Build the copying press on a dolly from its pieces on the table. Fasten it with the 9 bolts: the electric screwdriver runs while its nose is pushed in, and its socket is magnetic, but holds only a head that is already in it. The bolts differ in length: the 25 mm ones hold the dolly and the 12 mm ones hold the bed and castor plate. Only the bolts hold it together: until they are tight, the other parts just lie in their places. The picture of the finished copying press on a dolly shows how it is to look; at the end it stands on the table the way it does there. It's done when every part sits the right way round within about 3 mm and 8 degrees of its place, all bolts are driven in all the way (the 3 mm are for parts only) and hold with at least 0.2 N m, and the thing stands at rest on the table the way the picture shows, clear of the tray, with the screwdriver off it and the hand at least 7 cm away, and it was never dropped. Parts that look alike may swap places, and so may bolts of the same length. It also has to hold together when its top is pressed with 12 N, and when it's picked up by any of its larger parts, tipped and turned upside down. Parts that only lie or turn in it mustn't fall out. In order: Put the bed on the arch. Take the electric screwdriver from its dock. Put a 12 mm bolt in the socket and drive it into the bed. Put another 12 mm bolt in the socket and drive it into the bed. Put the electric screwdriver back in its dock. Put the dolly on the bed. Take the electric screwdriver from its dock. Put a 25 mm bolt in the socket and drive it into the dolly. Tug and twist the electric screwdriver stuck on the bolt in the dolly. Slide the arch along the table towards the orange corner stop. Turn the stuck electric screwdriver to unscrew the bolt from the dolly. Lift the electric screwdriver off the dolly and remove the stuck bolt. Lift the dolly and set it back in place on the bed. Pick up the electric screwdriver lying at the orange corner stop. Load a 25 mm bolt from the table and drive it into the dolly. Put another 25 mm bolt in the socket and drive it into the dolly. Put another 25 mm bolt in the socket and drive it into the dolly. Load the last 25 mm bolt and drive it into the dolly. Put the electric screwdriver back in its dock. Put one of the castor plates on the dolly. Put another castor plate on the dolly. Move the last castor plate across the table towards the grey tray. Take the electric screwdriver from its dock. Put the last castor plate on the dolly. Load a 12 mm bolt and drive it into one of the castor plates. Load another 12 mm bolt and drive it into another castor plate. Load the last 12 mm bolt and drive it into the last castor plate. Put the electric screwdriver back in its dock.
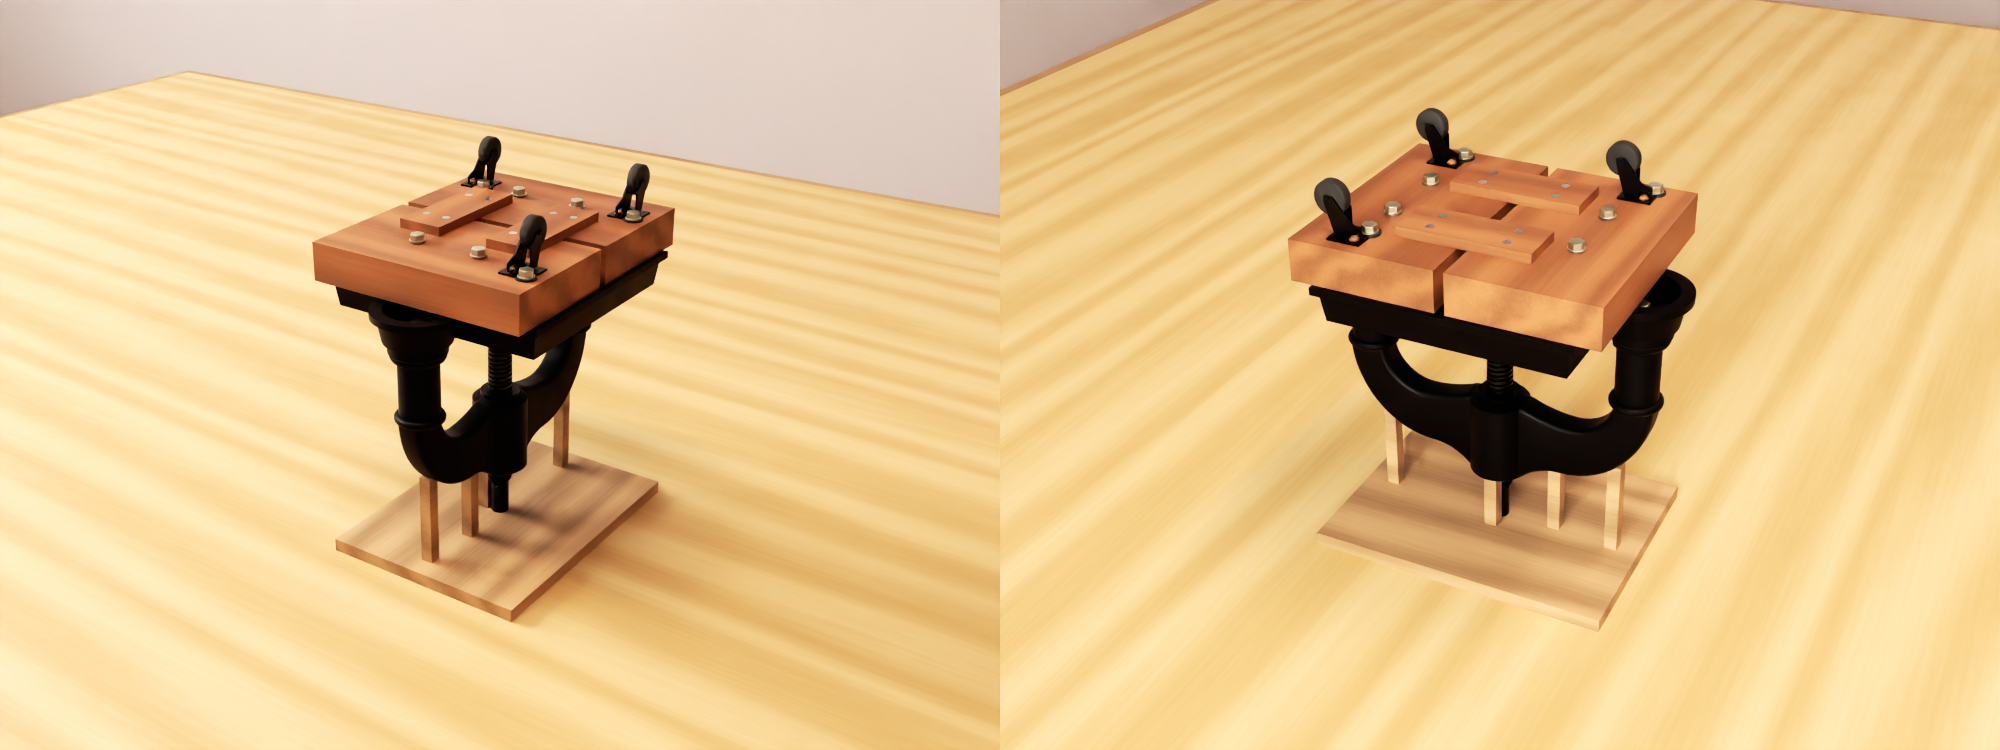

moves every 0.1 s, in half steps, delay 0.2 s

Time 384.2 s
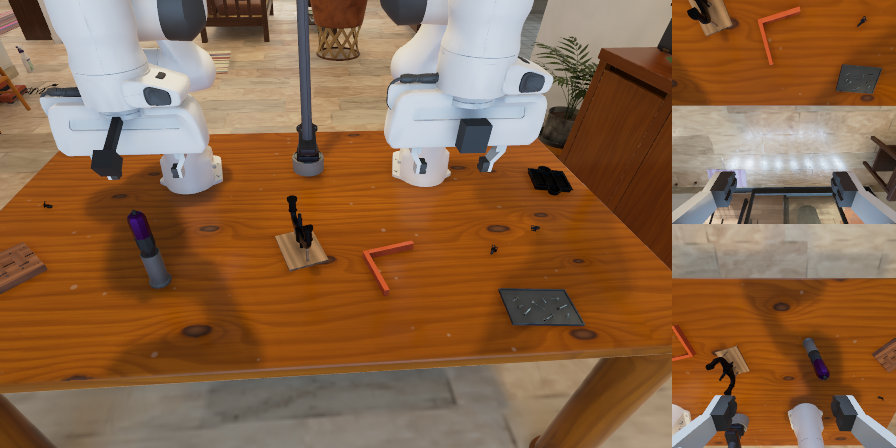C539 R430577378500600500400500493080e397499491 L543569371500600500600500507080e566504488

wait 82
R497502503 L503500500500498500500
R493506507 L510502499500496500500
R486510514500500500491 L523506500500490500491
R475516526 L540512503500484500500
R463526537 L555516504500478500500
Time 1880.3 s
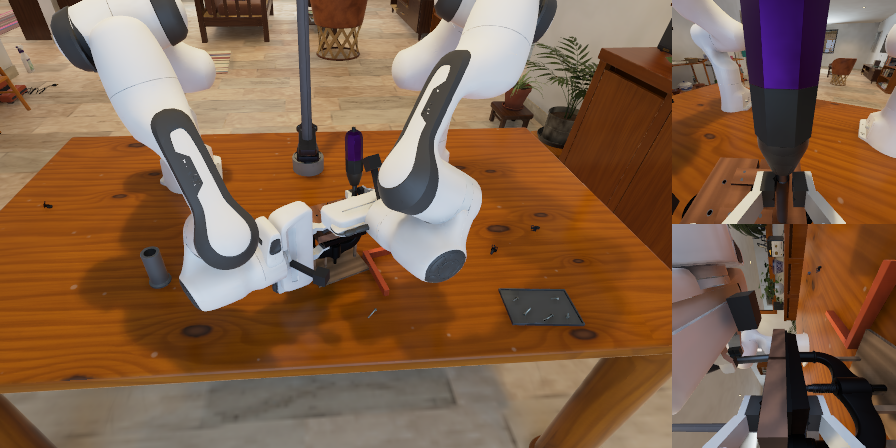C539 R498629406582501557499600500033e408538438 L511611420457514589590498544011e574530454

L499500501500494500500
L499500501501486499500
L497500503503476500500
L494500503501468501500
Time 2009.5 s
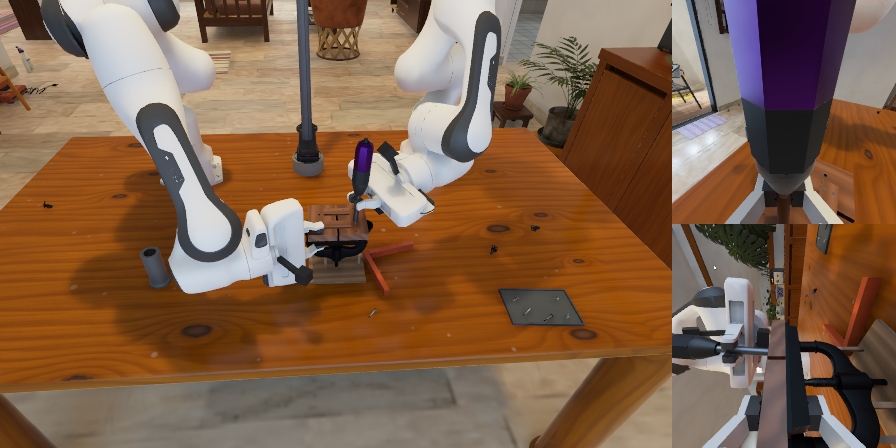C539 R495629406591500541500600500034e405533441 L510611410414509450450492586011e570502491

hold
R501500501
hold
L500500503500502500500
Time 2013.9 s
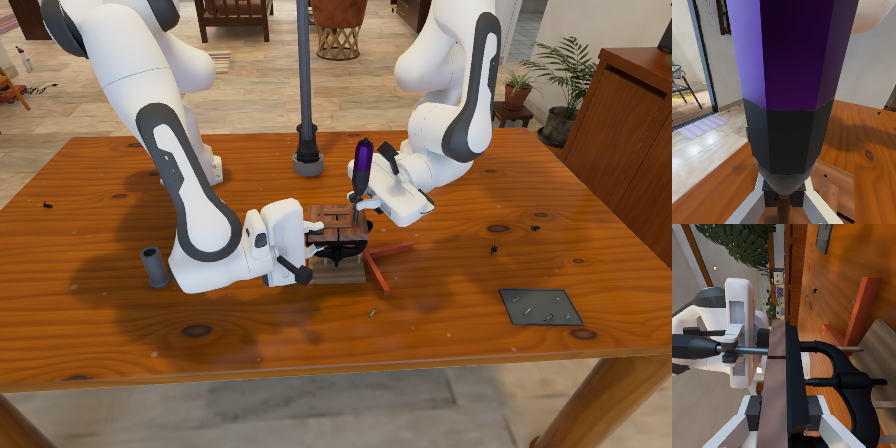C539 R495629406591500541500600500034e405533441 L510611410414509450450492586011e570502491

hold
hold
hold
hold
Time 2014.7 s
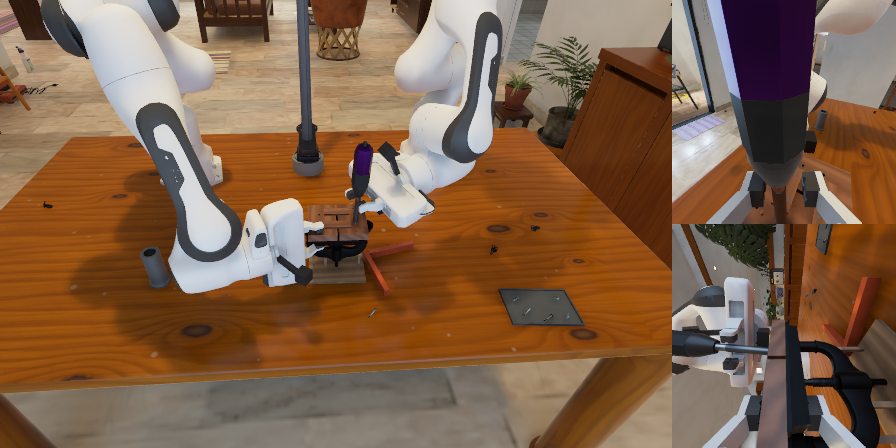C539 R495629406591500541500600500033e405533441 L510611410412509454453491588030e571503491

L500500503499556507500
L501500504499560507500
L501500504499560507500
L500500506497562509500
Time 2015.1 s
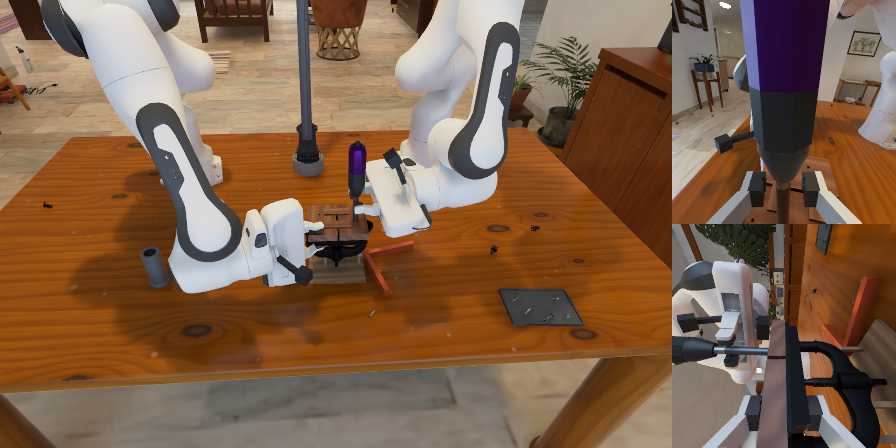C539 R495629406591500541500600500033e405533441 L510611410401505487486490599030e578507482

L501500504497562509500
L503500506497560506500
L503500506497560506500
L501500504496560507500
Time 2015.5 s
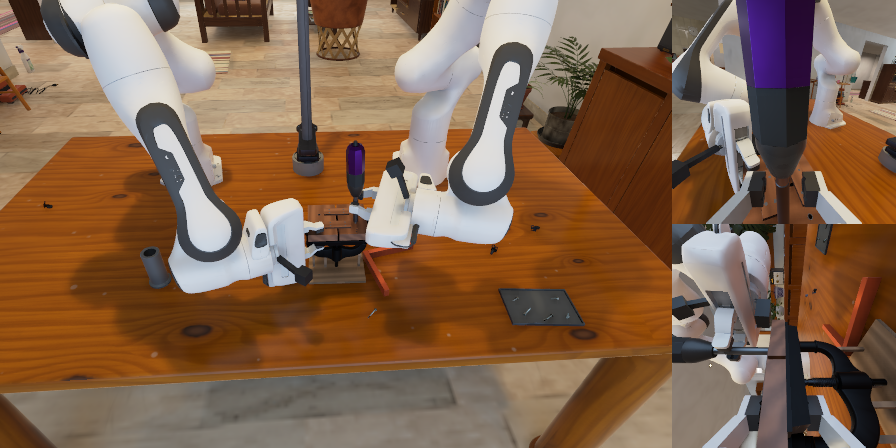C539 R495629406591500541500600500033e405533441 L511611411405499531531492595030e585517468

L503502503496560507500
L504500504496560507500
L504502504499556507500
L500500503499544504500
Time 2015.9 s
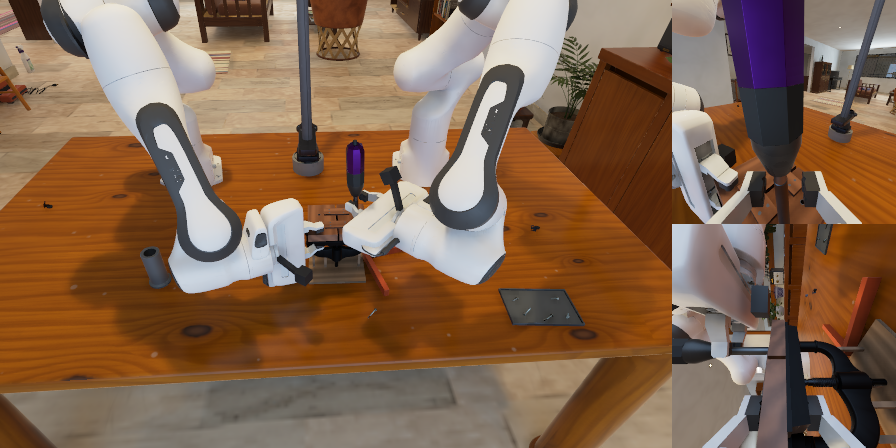C539 R495629406591500541500600500033e405533441 L511611412428498569569497572030e585529456

L499500501500528503500
L499498501500514503500
L499502501501504501470
hold
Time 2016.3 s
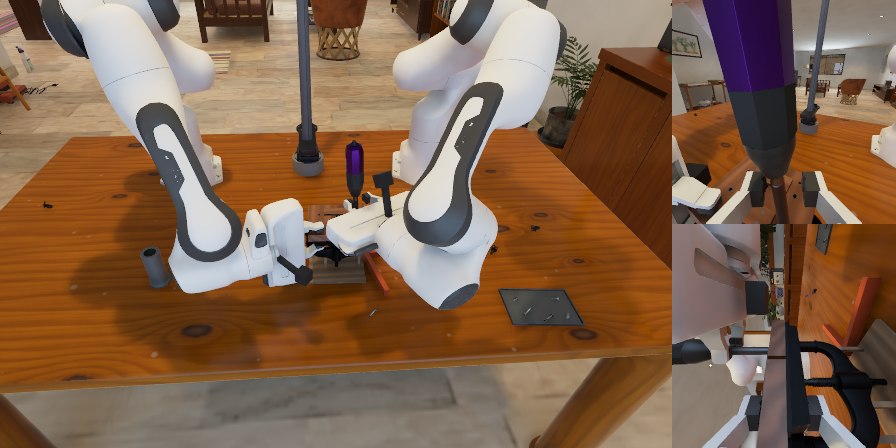C539 R495629406591500541500600500033e405533441 L512611413449497586586499551030e581540448

hold
hold
hold
hold
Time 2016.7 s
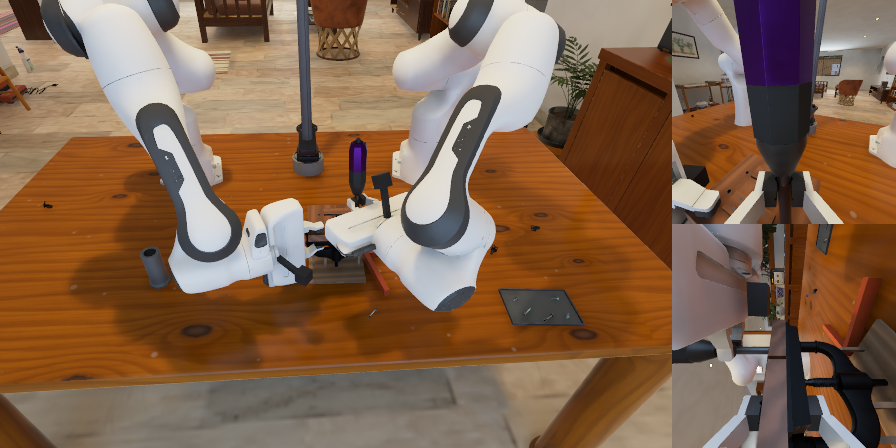C539 R495629406591501541499600500033e405533441 L512611413450496586587499550010e581541448

L500500500497498503500
L499500499497490503500
L500500497497480503500
L500500497497468503500
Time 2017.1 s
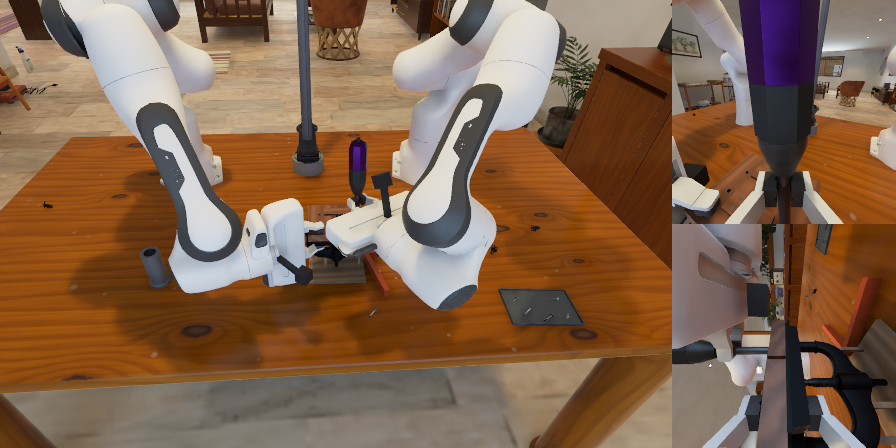C539 R495629406591500541500600500034e405533441 L512611413448496585585498552010e581540448

L500500497497460503500
L499500499497460503500
L500500500497462503500
L500500500497464500500
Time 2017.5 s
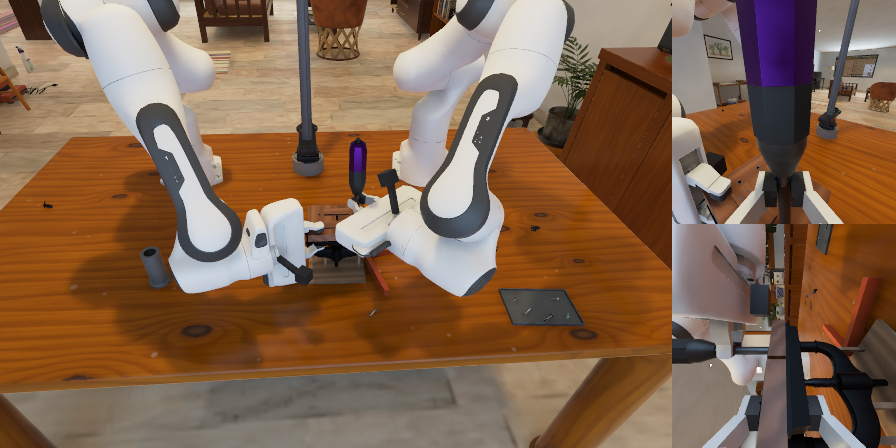C539 R496629406591500541500600500034e405533441 L511611413430496571571498570010e584534453

L500500497497460500500e514462537
L501502499497462500500
L501502499497462500500
L501502499497466500500
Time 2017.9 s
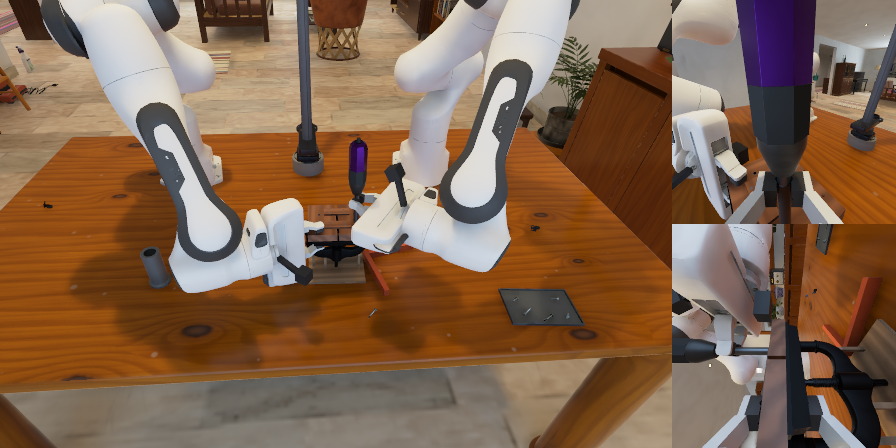C539 R496629406591500541500600500034e405533441 L511611412411496545545499589010e588523462

L501502499499464499500
L503502500499466499500
L503500503499468499500
L503500500499466499500
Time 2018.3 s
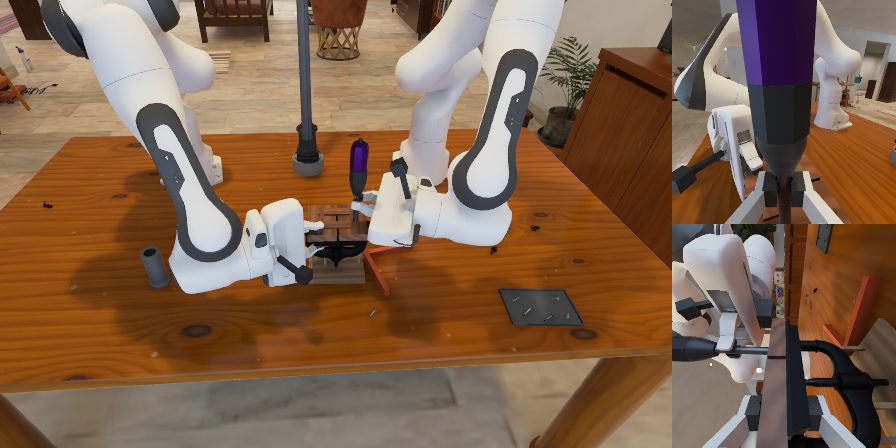C539 R495629406591500541500600500034e405533441 L511611412402496520521498598010e587518467

L503500500497464497500
L501500499496462499500
L501500501499464499500
L501500499497460500500
